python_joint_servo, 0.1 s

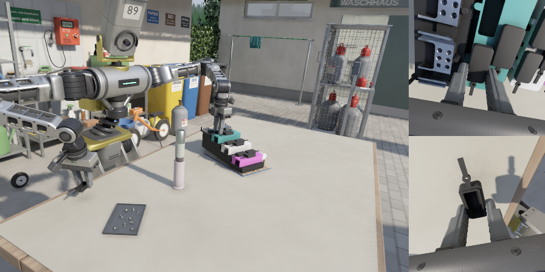R joints 94 102 -117 136 -92 72 100, 221 -322 51, -9 24 -97, -93 -37 0, 25. L joints 113 60 -119 112 -82 79 115, 403 275 134, -2 1 -100, 91 -40 -2, 25. Torso joints 349. Base. Camera 963 -850 526, -46 83 -32, 86 51 7
right.servo_j([1.649, 1.787, -2.033, 2.368, -1.607, 1.259, 1.739])
right.gripper.move(0.025)
left.servo_j([1.973, 1.042, -2.070, 1.952, -1.427, 1.384, 2.001])
left.gripper.move(0.025)
torso.move(0.349)
base.move(0.000, 0.000, 0.000)

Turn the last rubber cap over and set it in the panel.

right.servo_j([1.665, 1.798, -1.988, 2.385, -1.568, 1.309, 1.748])
right.gripper.move(0.000)
left.servo_j([1.969, 1.051, -2.070, 1.963, -1.444, 1.365, 1.998])
left.gripper.move(0.000)
base.move(0.000, 0.000, 0.001)
